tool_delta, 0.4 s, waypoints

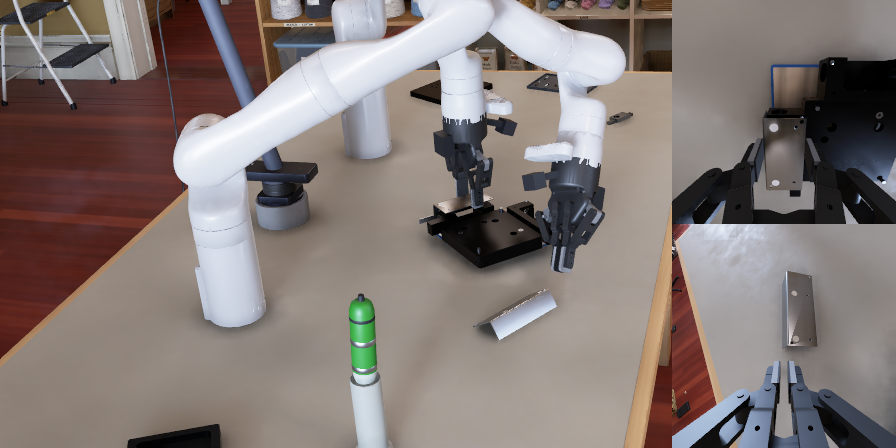R 260 789 1404, -26 79 -55, -58 33 75, 8. L 145 779 1652, 0 100 0, 41 0 -91, 45. Camera 851, -5 44 90, 99 12 0

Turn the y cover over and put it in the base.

R500500499500500500501 L499504505499499500496
